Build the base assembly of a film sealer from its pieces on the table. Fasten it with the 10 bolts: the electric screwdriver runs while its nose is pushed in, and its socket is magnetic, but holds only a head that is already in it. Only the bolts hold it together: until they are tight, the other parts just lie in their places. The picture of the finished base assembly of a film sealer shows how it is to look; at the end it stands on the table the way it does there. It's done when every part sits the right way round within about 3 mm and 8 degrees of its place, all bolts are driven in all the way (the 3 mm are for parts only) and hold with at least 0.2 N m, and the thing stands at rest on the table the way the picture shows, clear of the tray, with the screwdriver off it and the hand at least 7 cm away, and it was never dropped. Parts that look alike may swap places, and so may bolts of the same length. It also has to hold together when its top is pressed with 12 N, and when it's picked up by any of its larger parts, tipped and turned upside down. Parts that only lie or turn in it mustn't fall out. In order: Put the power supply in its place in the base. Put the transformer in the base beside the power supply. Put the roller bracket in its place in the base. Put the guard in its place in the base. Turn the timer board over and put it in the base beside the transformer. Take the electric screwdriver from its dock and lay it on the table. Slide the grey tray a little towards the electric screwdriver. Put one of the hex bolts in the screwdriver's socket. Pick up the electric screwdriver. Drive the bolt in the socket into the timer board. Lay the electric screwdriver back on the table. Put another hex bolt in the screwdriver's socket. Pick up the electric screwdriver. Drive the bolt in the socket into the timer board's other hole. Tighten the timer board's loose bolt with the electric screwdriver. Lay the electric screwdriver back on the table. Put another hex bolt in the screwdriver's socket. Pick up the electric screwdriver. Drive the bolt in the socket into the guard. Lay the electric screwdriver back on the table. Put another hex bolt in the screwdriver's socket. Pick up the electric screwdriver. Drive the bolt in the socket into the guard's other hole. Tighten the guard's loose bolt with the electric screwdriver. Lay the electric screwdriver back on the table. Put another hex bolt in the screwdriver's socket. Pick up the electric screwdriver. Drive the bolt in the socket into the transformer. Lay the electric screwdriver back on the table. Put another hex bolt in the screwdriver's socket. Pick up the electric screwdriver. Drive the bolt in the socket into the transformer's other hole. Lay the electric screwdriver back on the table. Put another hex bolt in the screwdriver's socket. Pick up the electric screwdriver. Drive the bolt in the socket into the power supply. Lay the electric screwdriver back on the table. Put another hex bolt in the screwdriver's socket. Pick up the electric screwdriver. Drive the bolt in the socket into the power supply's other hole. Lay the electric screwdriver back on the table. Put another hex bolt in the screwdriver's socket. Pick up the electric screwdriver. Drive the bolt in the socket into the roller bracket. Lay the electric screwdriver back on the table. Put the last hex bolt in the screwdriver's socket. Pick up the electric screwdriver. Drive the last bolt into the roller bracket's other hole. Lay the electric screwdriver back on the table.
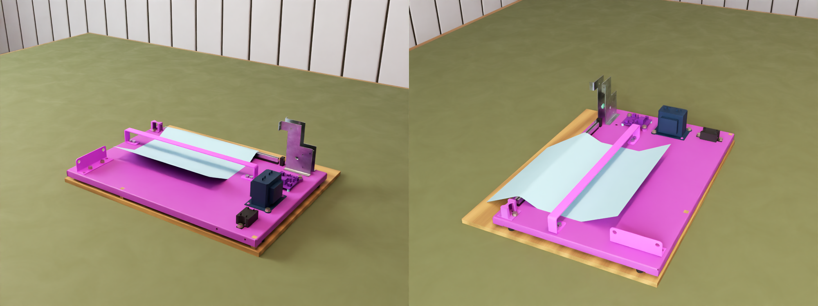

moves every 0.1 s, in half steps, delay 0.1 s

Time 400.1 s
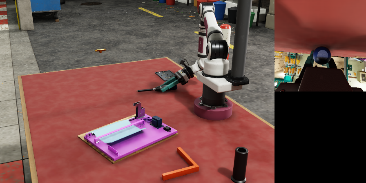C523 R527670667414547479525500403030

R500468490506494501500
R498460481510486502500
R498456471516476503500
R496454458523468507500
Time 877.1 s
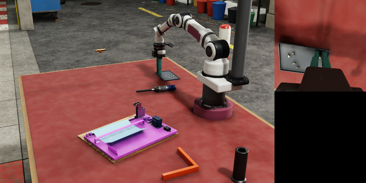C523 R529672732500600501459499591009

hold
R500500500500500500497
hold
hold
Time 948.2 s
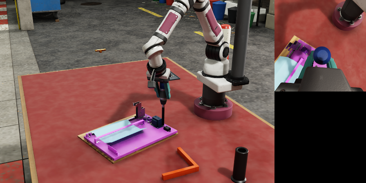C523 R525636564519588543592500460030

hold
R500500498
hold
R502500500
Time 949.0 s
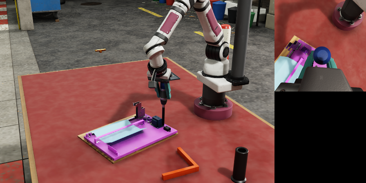C523 R525636564519588543592500460030

hold
R500498502
hold
R498498502
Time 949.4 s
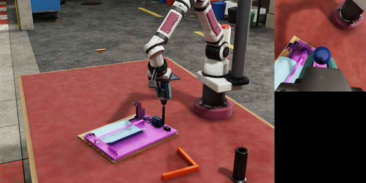C523 R525636564519588543592500460030

R498498500
hold
R498500498
hold
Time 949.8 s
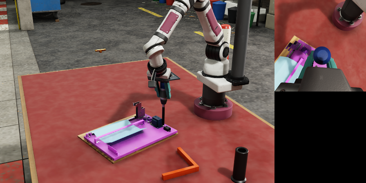C523 R525636564519588543592500460030

hold
hold
R500498502
hold
hold
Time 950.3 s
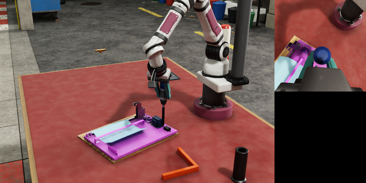C523 R525636564519588543592500460030

hold
hold
hold
hold
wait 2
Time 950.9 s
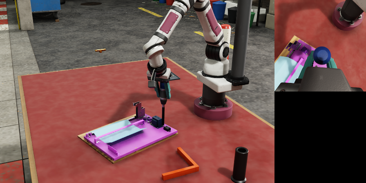C523 R525636564519588543592500460030

hold
hold
hold
R500496500
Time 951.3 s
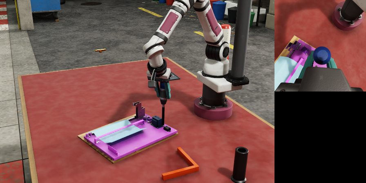C523 R525636564519588543592500460030

R498494500
R498492500
R500494502
R500496502
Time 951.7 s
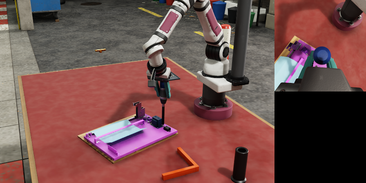C523 R525635564519588543592500460030

hold
hold
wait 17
R500498498
R500496498
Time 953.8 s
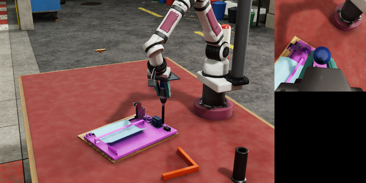C523 R525635564519588543592500460030

R500494498
R498490500
R500486500
R500482500
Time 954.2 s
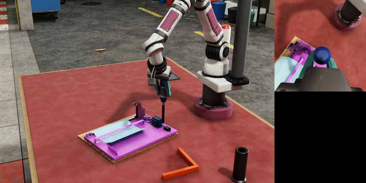C523 R525633564519588543592500460030

R500478500
R500472502
R500468502500498500500
R498464502500494500500
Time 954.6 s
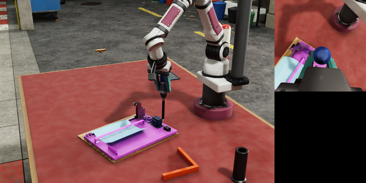C523 R525628564518588543592500460030

R500464502500486500500
R500466502500476500500
R500472502502466498500
R500478500502456498500
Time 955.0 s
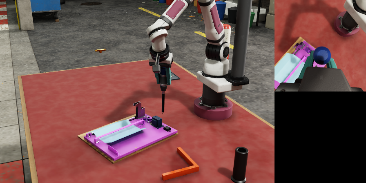C523 R525621565511588546597500476030

R500490498500450500500
R501502496500448500500
R501512496500454498500
R501520494500462498500
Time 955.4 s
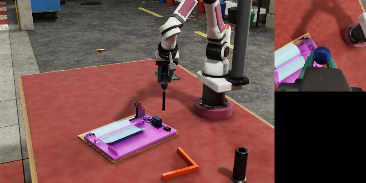C523 R525621564492588547599500516030

R499528494500470500500
R499534496500480500500
R498534500
R500528502498496500500
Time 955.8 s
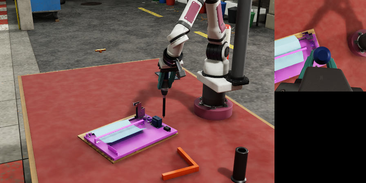C523 R524628563487588546596500528030

R500522500
R502514500500500500500
R500508500
hold
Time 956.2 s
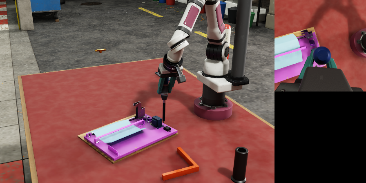C523 R524632564486588545596500529030

hold
hold
hold
hold
hold
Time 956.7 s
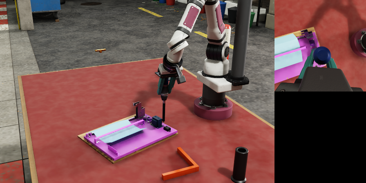C523 R524632564486588545596500528030

hold
hold
hold
hold
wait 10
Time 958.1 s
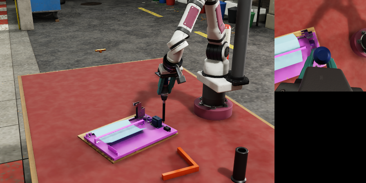C523 R524632564486588545596500528030

hold
hold
hold
hold
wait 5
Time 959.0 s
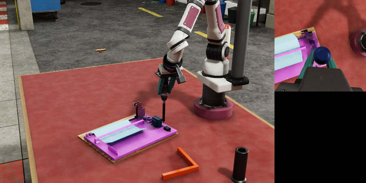C523 R524632564486588545596500528030

hold
hold
hold
hold
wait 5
